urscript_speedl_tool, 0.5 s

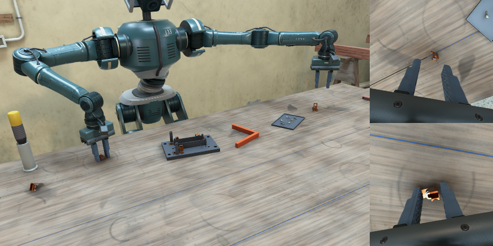R -333 513 923, 0 100 0, -67 0 -74, 30. L 595 398 1262, 0 100 0, -96 0 28, 35. Base. Camera 529, -2 40 92, 100 6 0

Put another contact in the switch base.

speedl(in_tool([0.000, 0.000, 0.001, 0.00, 0.00, 0.00]), a=5) # right
rq_move(236) # right
speedl(in_tool([0.000, 0.000, 0.000, 0.00, 0.00, 0.00]), a=5) # left
rq_move(173) # left
set_base([0.000, 0.000, 0.000])
